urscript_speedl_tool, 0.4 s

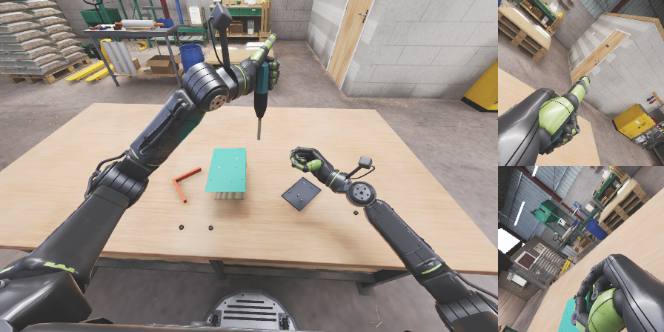R 126 385 399, -99 0 15, 15 1 99, 0, tips 18 39 106, 19 51 108, 7 44 67, -10 42 60, -22 41 54. L 97 147 456, 98 12 16, 17 -2 -99, 0, tips 65 -96 80, 22 -35 67, 5 -34 71, -11 -34 72, -28 -40 76. Base. Head 2 47. Camera 1367, 0 73 68, 100 0 0

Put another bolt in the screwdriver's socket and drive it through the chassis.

speedl(in_tool([0.047, -0.017, 0.023, 0.35, 0.64, 0.01]), a=5) # right
rq_move(255) # right
set_thumb([0.000, 0.000, 0.000]) # right
set_index([0.000, 0.000, 0.000]) # right
set_middle([0.000, 0.000, 0.000]) # right
set_ring([0.000, 0.000, 0.000]) # right
set_little([0.000, 0.000, 0.000]) # right
speedl(in_tool([0.163, 0.110, 0.080, -0.15, -0.01, 0.03]), a=5) # left
rq_move(255) # left
set_thumb([0.000, 0.000, 0.000]) # left
set_index([0.000, 0.000, 0.000]) # left
set_middle([0.000, 0.000, 0.000]) # left
set_ring([0.000, 0.000, 0.000]) # left
set_little([0.000, 0.000, 0.000]) # left
set_base([0.000, 0.000, 0.000])
set_head([0.00, 0.00])
